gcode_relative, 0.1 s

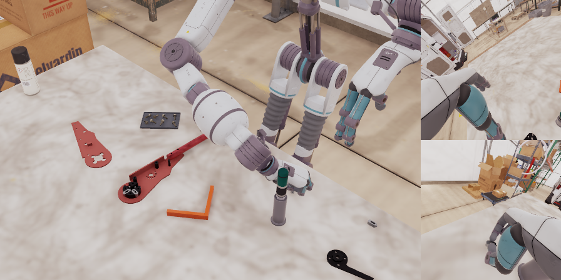R 403 308 789, -24 -9 -97, -45 89 3, 0, tips 24 43 133, 27 70 135, 9 56 78. L 556 551 1314, 0 0 -100, -100 0 0, 119, tips 21 13 152, 30 -130 154, 6 -130 154. Base. Camera 1337 900 1970, -52 -54 -66, -70 71 -3

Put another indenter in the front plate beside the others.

T1 G91 G1 X0.4 Y-11.9 Z16.2 A0.0 B-0.1 C-1.0 S0.0
